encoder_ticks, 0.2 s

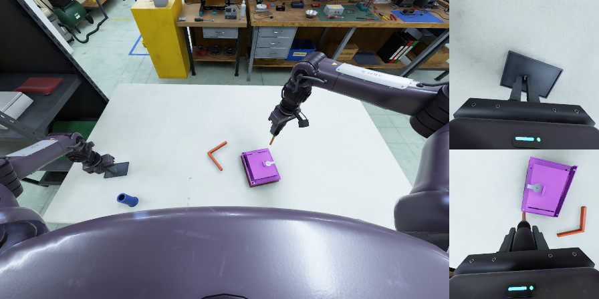R joints 91 43 -102 87 -77 1 107, 533 -230 220, 3 2 -100, -46 89 0, 34. L joints 55 62 -96 47 -52 12 -77, 413 587 17, 0 -1 -100, 39 -92 1, 10. Torso joints 822. Base. Head 0 60. Camera 124 2 756, 50 0 -87, 0 -100 0
3080,2537,890,3039,1176,2054,3262,34,2679,2750,960,2581,1459,2182,1173,10,822,0,0,2048,2048,2731

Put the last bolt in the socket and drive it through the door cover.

3081,2537,890,3039,1174,2054,3262,0,2675,2746,960,2577,1463,2182,1173,10,822,0,0,2048,2048,2732
